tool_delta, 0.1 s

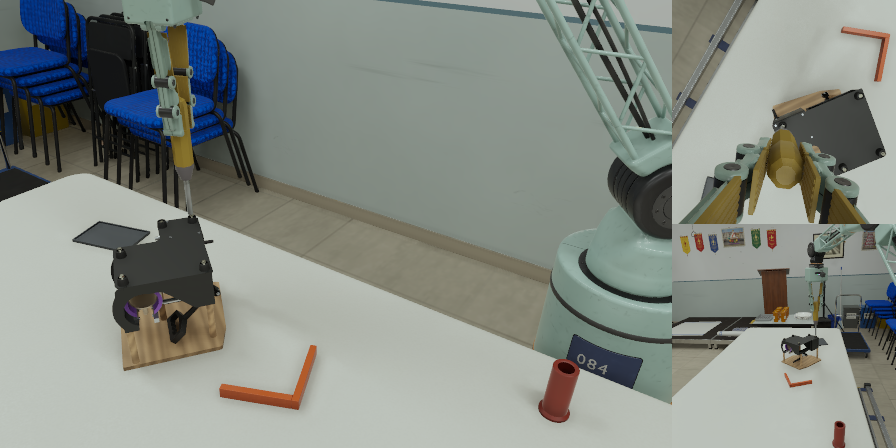R -268 327 938, 0 100 -1, -18 -1 -98, 31. Base. Camera 1461, 1 49 87, 100 -2 0

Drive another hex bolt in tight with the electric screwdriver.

R500501506499502500469 B500500500
